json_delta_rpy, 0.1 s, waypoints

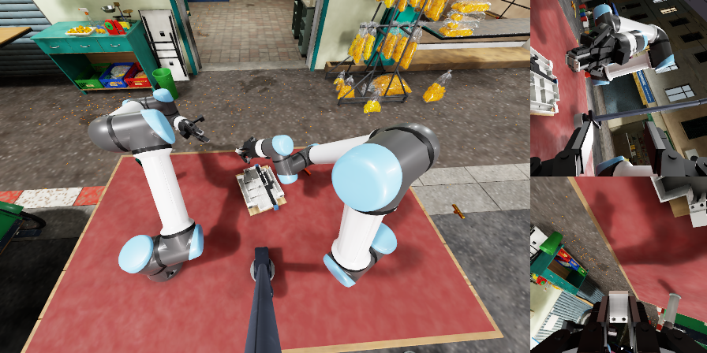R 505 68 202, 49 62 -62, -87 29 -39, 17. L 577 257 247, -66 -75 9, -11 21 97, 50. Camera -89 -5 852, 56 -4 -83, -6 -100 0

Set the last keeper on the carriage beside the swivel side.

{"right": {"position": {"x": -1.3, "y": -20.0, "z": -10.0}, "rotation": {"roll": -8.4, "pitch": 3.3, "yaw": 2.5}, "grip": 0.00}, "left": {"position": {"x": 0.1, "y": -0.2, "z": 0.1}, "rotation": {"roll": 0.0, "pitch": -0.3, "yaw": 0.2}}}
